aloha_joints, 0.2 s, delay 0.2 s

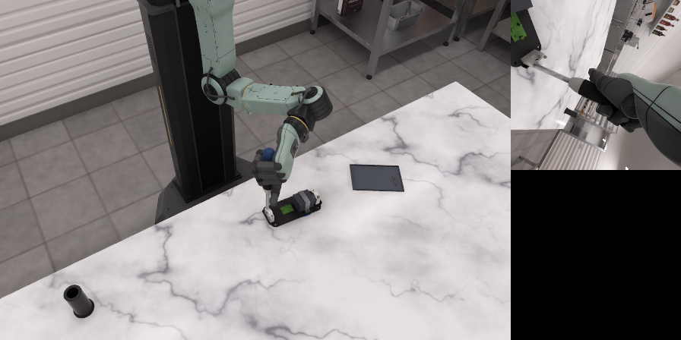R joints -19 -5 119 -75 -97 -13, 435 -133 179, -33 -89 -32, 94 -34 -3, 0, tips 80 114 95, 28 38 83, 6 37 69, -16 38 60. Torso joints 625. Camera 1016 -461 996, -55 34 -76, 53 85 0
[-0.327, -0.082, 2.075, -1.317, -1.689, -0.233, 0.00, 0.080, 0.114, 0.095, 0.028, 0.038, 0.083, 0.006, 0.037, 0.069, -0.016, 0.038, 0.060, 0.625]

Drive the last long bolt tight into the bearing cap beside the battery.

[-0.326, -0.084, 2.074, -1.310, -1.688, -0.225, 0.00, 0.079, 0.114, 0.096, 0.029, 0.038, 0.078, 0.006, 0.040, 0.069, -0.016, 0.041, 0.058, 0.625]
